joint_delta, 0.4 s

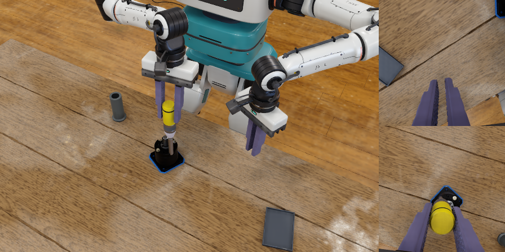R joints 90 -5 -71 65 76 -104 59, 507 71 221, 12 2 -99, 15 -99 0, 34. L joints 114 57 -117 107 101 -80 -159, 442 291 149, 0 0 -100, -42 -91 0, 12. Torso joints 320. Base. Camera 1085 457 945, -58 -33 -74, -49 87 0

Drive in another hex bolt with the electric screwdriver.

R494501498501498506501489 L499499500498501500499500 B500500500
